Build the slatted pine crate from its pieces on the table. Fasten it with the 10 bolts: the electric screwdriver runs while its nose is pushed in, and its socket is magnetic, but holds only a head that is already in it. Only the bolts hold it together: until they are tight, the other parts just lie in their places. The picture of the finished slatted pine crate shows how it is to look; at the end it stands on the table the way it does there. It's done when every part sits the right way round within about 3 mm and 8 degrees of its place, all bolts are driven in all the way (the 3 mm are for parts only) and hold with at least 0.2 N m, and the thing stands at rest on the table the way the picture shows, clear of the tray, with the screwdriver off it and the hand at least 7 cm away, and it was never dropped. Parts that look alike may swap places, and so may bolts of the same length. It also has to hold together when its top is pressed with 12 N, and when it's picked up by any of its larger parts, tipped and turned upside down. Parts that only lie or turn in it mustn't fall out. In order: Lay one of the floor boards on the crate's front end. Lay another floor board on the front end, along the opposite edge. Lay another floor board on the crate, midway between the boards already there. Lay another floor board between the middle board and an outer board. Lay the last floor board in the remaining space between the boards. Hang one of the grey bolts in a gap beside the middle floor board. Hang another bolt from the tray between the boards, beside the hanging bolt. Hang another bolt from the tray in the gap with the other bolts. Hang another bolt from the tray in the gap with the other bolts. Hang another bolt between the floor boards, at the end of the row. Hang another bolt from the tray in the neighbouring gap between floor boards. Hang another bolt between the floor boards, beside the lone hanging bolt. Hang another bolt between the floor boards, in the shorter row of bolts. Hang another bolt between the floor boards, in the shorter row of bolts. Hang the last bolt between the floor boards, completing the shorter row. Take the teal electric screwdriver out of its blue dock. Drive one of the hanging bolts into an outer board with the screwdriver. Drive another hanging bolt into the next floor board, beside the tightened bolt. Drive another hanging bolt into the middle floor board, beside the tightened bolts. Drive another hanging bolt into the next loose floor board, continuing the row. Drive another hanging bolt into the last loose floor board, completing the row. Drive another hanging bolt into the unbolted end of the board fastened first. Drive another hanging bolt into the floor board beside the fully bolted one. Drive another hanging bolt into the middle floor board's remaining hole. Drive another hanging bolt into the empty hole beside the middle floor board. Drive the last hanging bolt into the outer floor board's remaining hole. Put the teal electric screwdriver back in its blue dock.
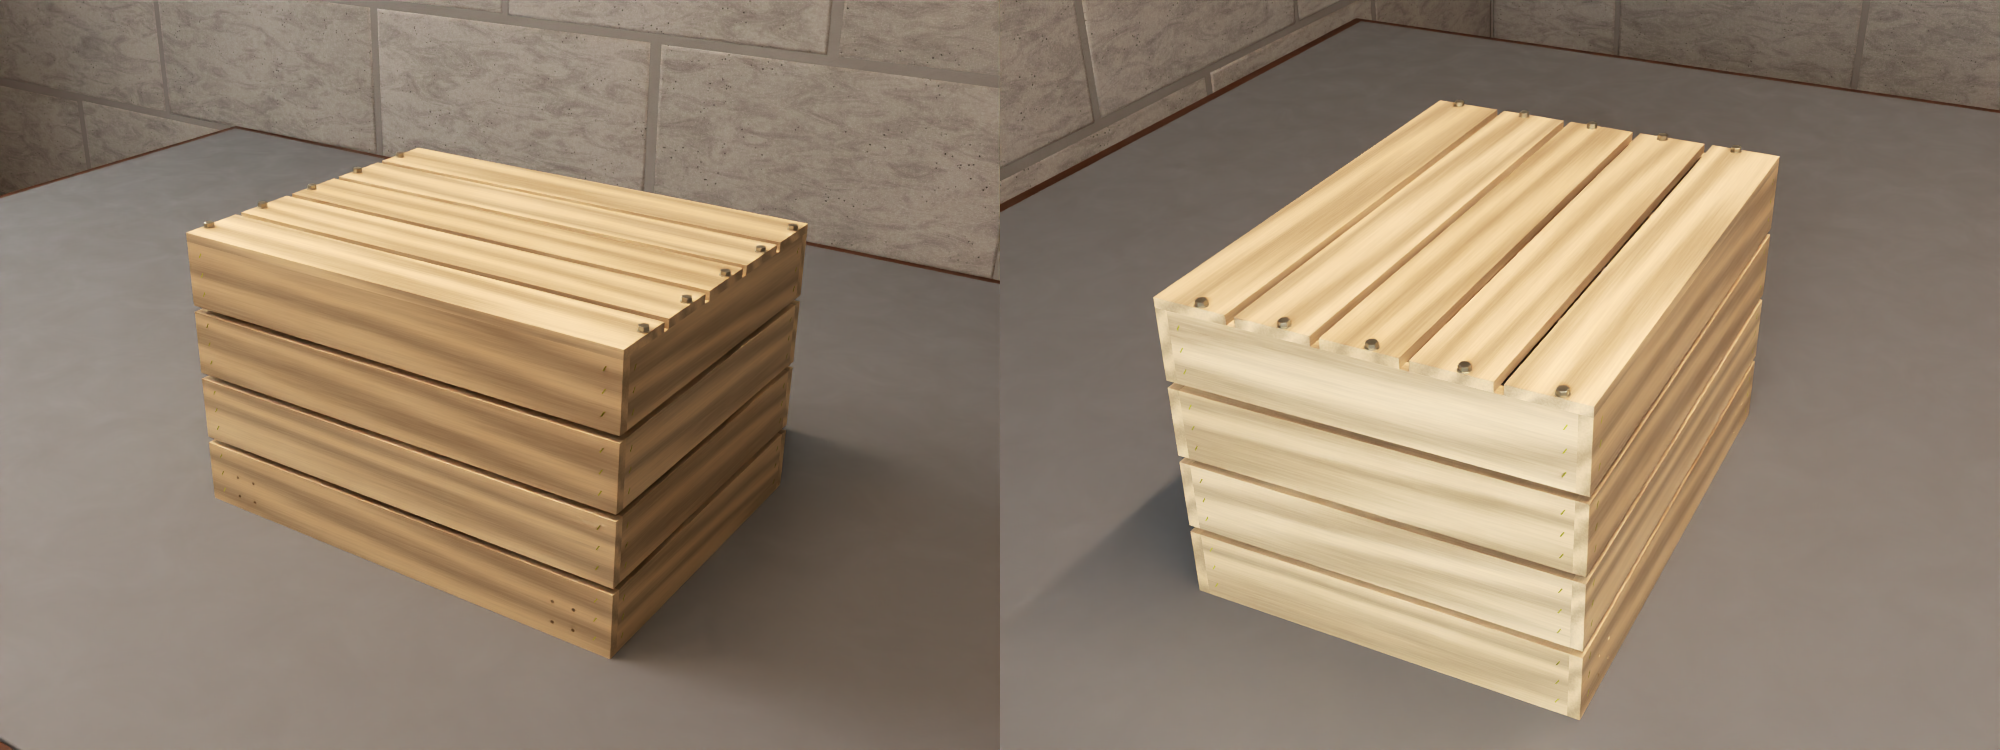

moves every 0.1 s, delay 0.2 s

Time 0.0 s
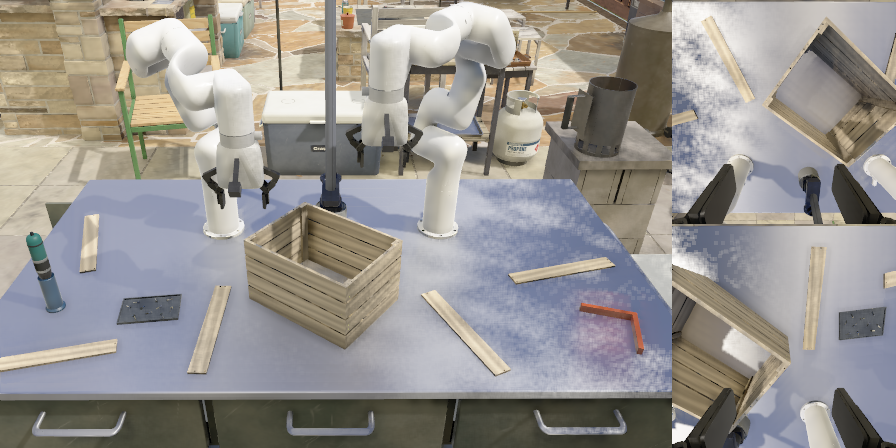C532 R446672539500600500400500500089e390607630 L526651551500600500400500500089e590604634

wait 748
L501500499500499500469
L504502494500497500500
L511506489500494500500
L524514487500490500500
L535521489500486500500
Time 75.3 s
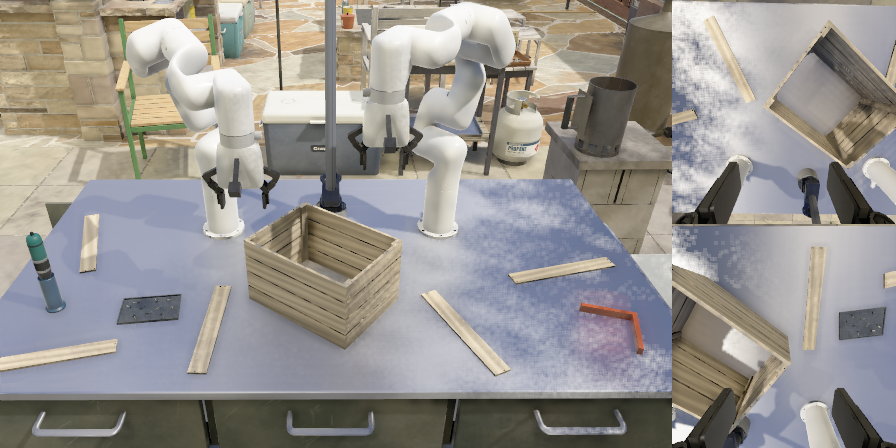C532 R446672539500600500400500500089e390607630 L527652549500600500400500497077e589604634

L542526492500483500500
L545528497500481500500
L546528501500481500500
L545527502499481500500
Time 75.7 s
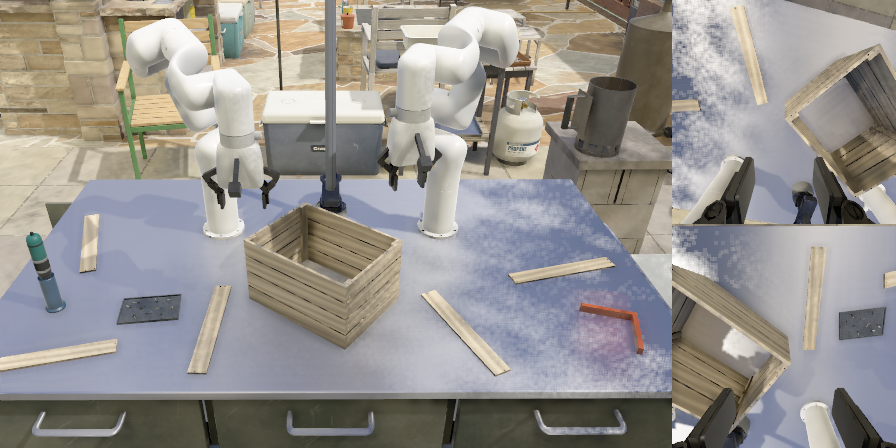C532 R446672539500600500400500500089e390607630 L543662545500600500403500474058e592605637

L544526502499482500500
L545526503500482500500
L545528505500482500500
L544529506500481500500
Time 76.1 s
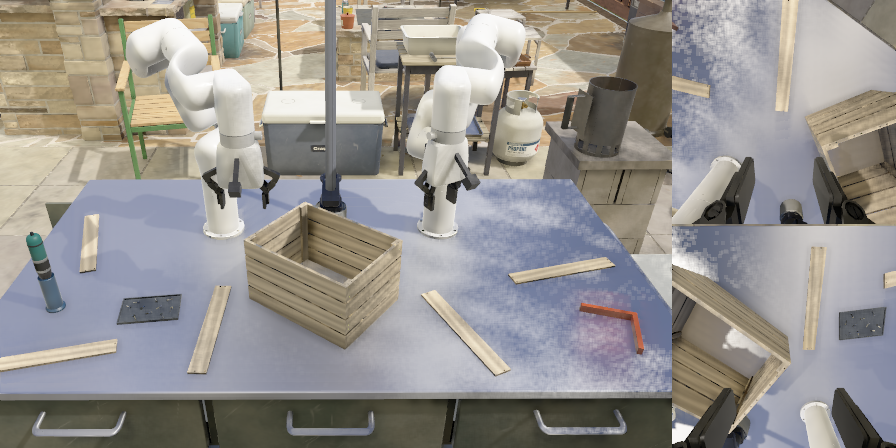C532 R446672539500600500400500500089e390607630 L563674545500600500415500448058e597608645

L544530507500481500500
L541527507499482499500
L544529510499481499500
L543529510500481500500
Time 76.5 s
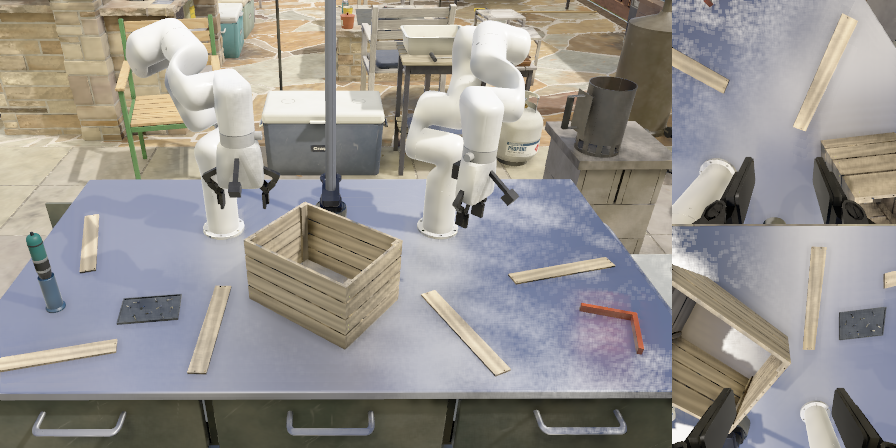C532 R446672539500600500400500500089e390607630 L582686548499600500433500426058e598610652

L541528510500481500500
L542529511500481499500
L543530512499482499500
L543530512499482499500
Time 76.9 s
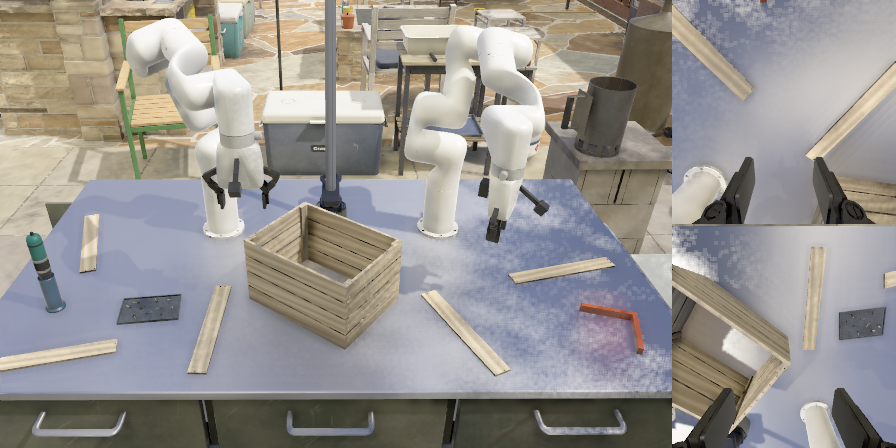C532 R446672539500600500400500500089e390607630 L600699552499600500457500410058e595610655

L543530513500481499500
L540529514500482500500
L543530516500481500500
L543531517499481499500
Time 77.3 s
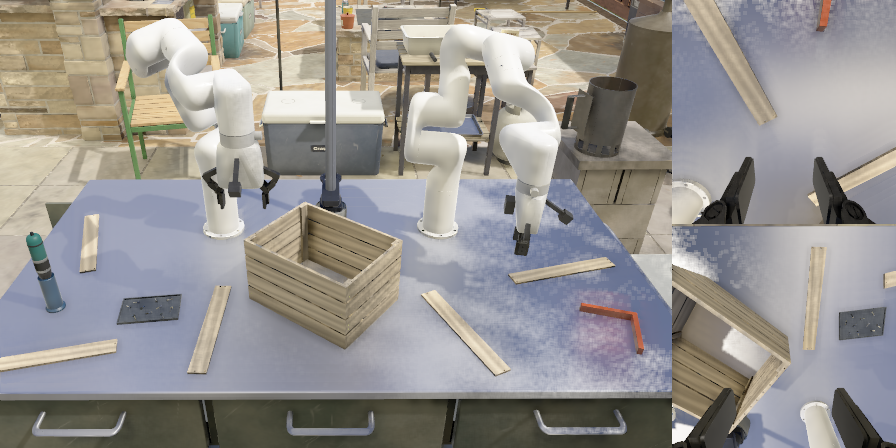C532 R446672539500600500400500500089e390607630 L619712557500600500483500401058e592608652

L540532519499481499500
L534531521500482499500
L525526521500485499500
L516522518499488499500
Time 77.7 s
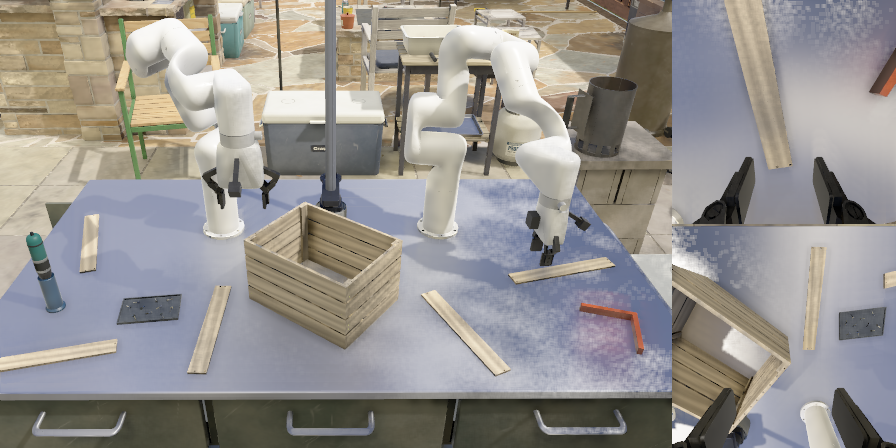C532 R446672539500600500400500500089e390607630 L637725565499600500512500401058e590605640

L507517509499494499500
L503512502
hold
hold
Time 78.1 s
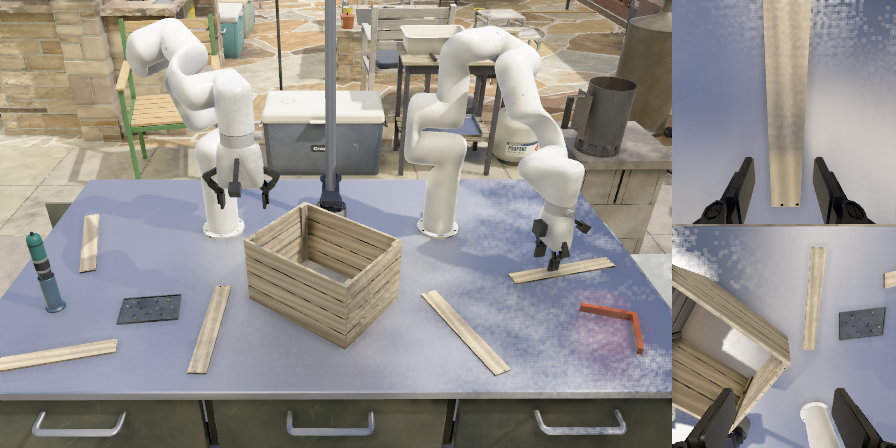C532 R446672539500600500400500500089e390607630 L642734571500600500526500403058e590604629

hold
hold
hold
hold
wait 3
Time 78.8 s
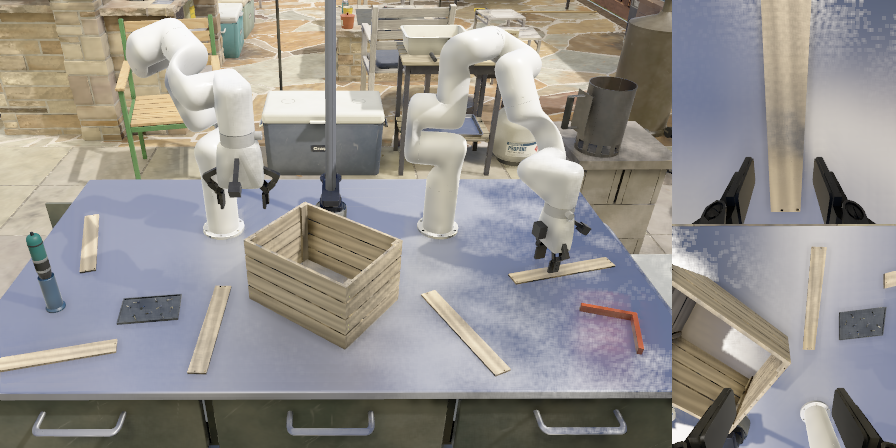C532 R446672539500600500400500500089e390607630 L643735571500600500525500403058e589604627

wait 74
R500500500500500500469 L500501500
R502498500500503497500 L499506499
R505496499500506494500 L500511499
R510492498501512488500 L501514500
R517489497503517482500 L502514501
R519487495505521479500 L501510500e492504475
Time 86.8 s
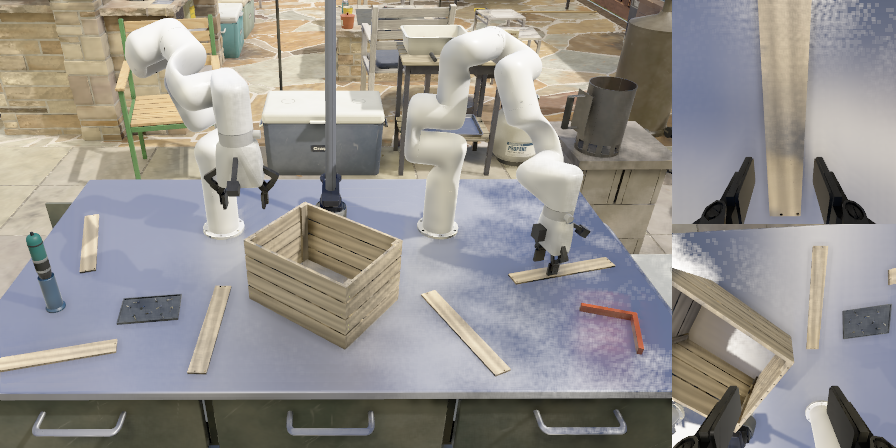C532 R447671539504600500400504504077e390607631 L642737571500600500525500403058e588604622

R522488495506522477500 L501505501500500500475
R522487494508522477500 L501501500
R523487495510521476500
R524486496512520476500
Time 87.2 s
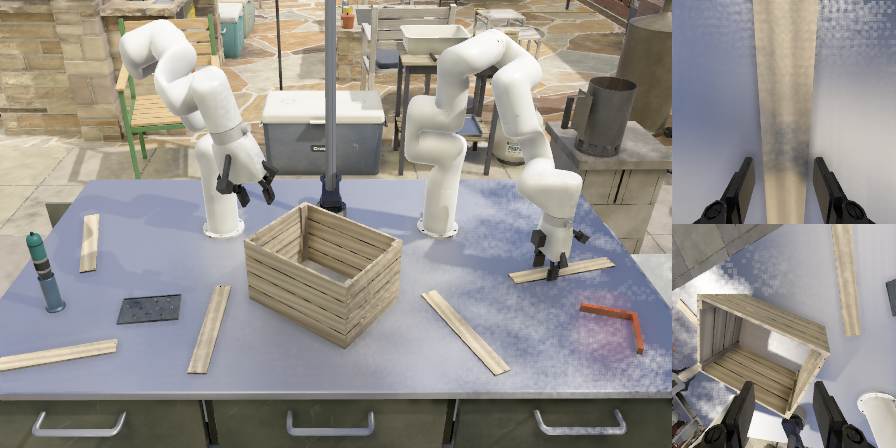C532 R456666537533594500411531534058e386608632 L643742571500600500525500403058e585606611

R522487496514519476500
R523487497516518475500
R523486497517517475500
R524486497518515476500
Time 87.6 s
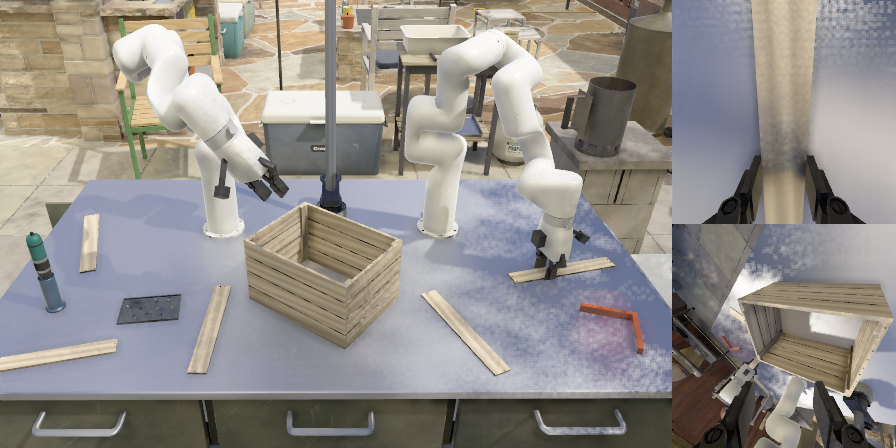C532 R465660535563578501440548564058e383610632 L643742571500600500525500403042e585606611

R523487497519513476500
R522486497521511476500e486508485 L500498500
R523486496522510476500 L500496499
R524487497523508477500 L501491499
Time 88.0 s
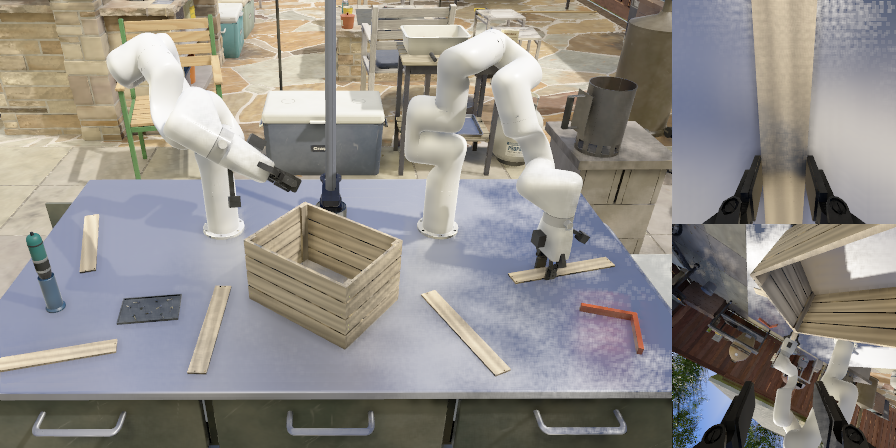C532 R476654534587550501475543587058e378612629 L643742571500600500525500403042e585606611

R523488498522506477500 L499485498500499500500
R521491498520504479500 L487478491501490505500
R519494499517502482500 L473472483501479511500
R517496500510501489500 L465466480503473515500
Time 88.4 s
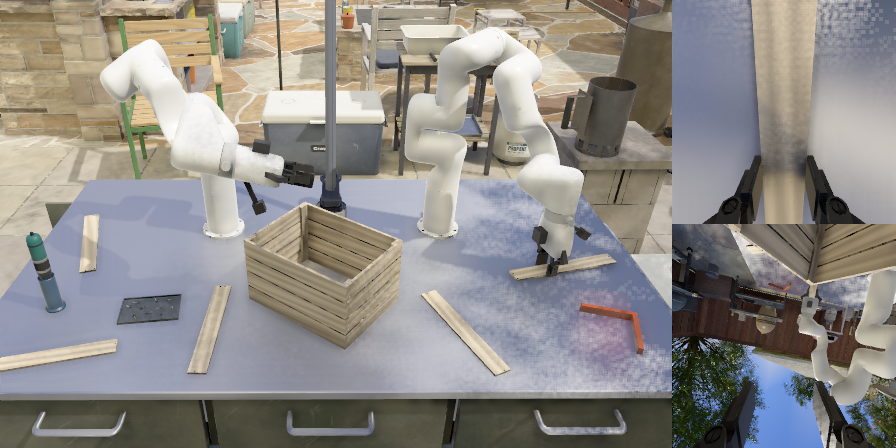C532 R485648532598517501496516599058e374615621 L643738571500600500526500403042e588605620

R514499500 L460465482504472517500
R512500501 L457466482506473517500
R509501500500501500500 L455467483508473517500
R505501500 L453466482509473517500
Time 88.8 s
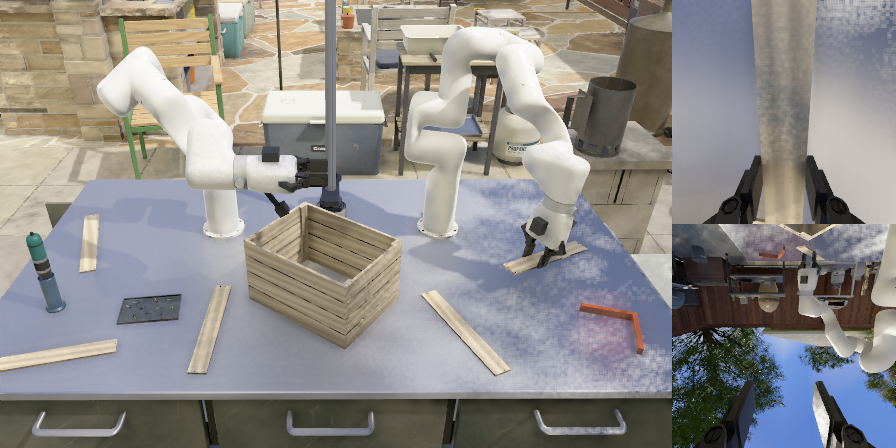C532 R493646532600500501499500600058e373617613 L629725563481598499558511419042e593605637

R502500500 L452466481511472518500
L452468482512474518500
L450468483514475518500
L450469483516476517500
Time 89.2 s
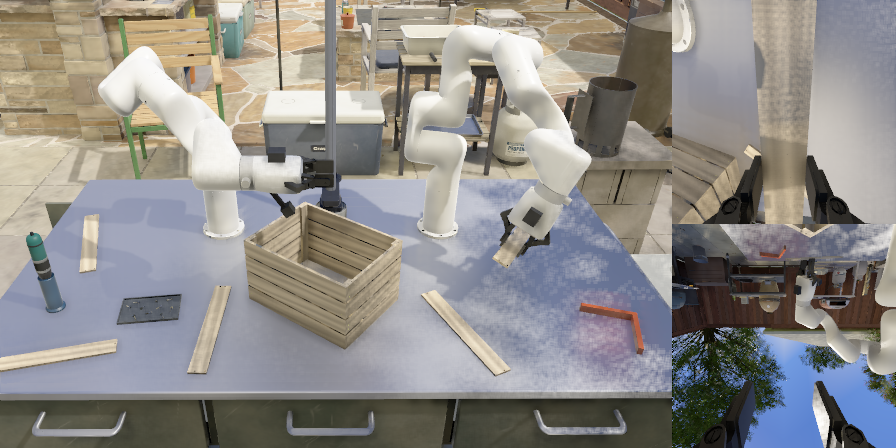C532 R495647532600500500500500600058e374617612 L610711556459591500580536452042e593606641

L451471483517477517500
L449471483518477518500
L450471483519478517500
L450472485520480517500
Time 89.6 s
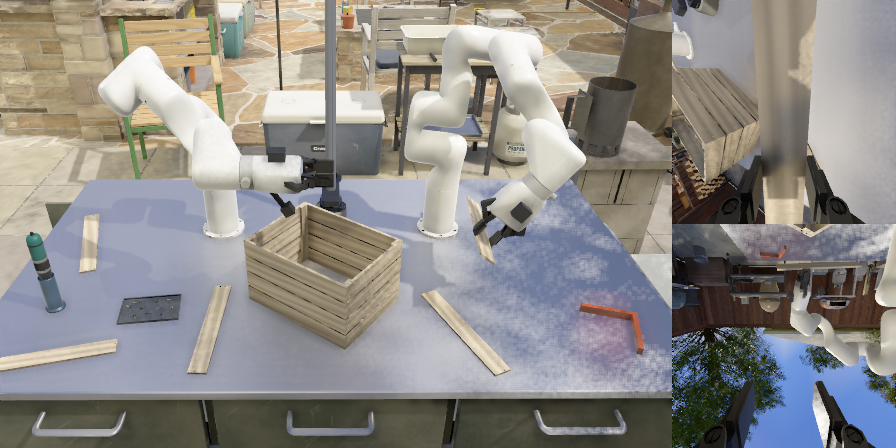C532 R495646532600500500500500600058e374617612 L589698549438579501579562494042e592605640

L451472487521482517500
L451471486522482518500
L449471485524484518500
L448472485525485517500
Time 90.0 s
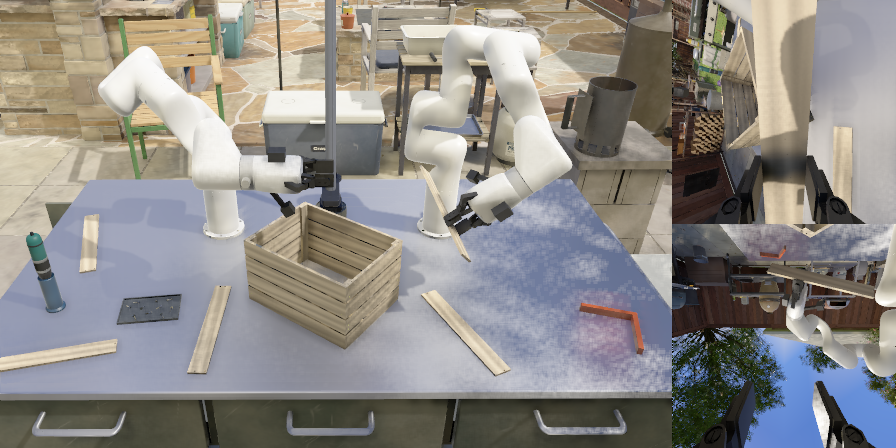C532 R495646532600500500500500600058e374617612 L568686543421562500557573537042e591605638

L445473484525487517500
L447474484526488517500
L448476486527490517500
L447475485528491517500
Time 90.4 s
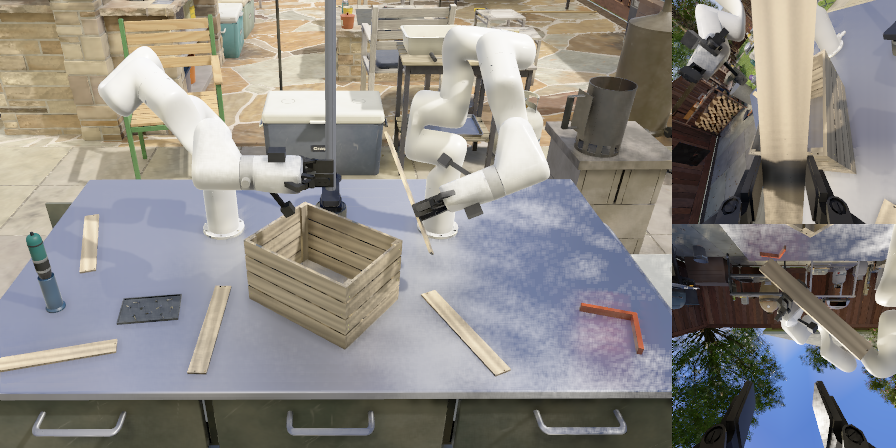C532 R495646532600500500500500600058e374617612 L545673537409541501528562573042e588604633

L447478488527493517500
L448480491526494517500
L451485495525496515500
L466495500518497511500
